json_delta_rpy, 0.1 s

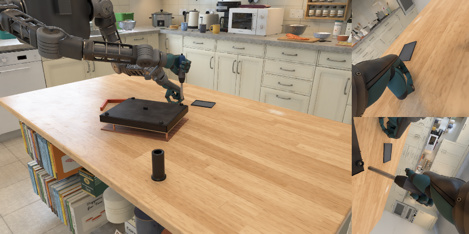R 674 249 227, 85 41 -32, -44 90 -3, 0, tips 65 96 78, 21 32 75, 5 29 62, -11 31 64. L 475 350 2, 1 1 -100, -56 -83 -1, 0, tips 18 -40 105, 19 -53 107, 7 -45 63, -10 -44 56. Base. Camera 1432 -708 521, -62 69 -38, 75 67 -1

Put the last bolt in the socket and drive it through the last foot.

{"left": {"position": {"x": 0.1, "y": -0.1, "z": -1.7}}}
